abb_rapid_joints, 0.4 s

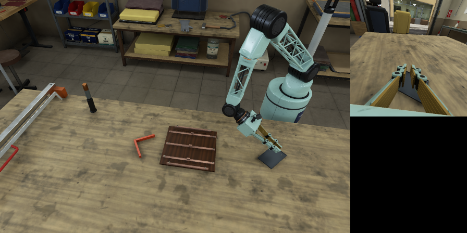R joints 103 46 125 60 66 8, 180 -533 77, 86 19 -47, 22 -98 0, 14. Torso joints 10. Base. Camera 350 -1505 1120, -50 50 -70, 71 70 0
MoveAbsJ [103.1,46.2,125.3,60.4,65.8,8.3], vmax, fine, tool0;
g_MoveTo 14.2;
Set_torso [10.4];
Set_base [0.0,0.0,0.0];

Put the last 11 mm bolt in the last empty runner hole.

MoveAbsJ [103.4,51.3,131.6,70.3,65.0,-2.9], vmax, fine, tool0;
Set_base [0.0,0.1,0.0];
